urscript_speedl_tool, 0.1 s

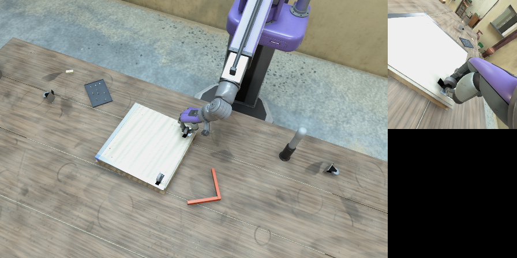R 28 1039 649, -3 100 -1, -91 -3 42, 11, tips 16 34 122, 23 59 122, 7 59 122, -8 28 65, -17 31 57. Base. Camera 1107, 5 85 53, 100 -5 0

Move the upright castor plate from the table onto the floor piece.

speedl(in_tool([-0.005, -0.001, -0.007, -0.01, -0.04, 0.16]), a=5)
rq_move(255)
set_thumb([0.000, 0.000, 0.000])
set_index([0.000, 0.000, 0.000])
set_middle([0.000, 0.000, 0.000])
set_ring([0.000, 0.000, 0.000])
set_little([0.000, 0.000, 0.000])
set_base([0.000, 0.000, 0.00])
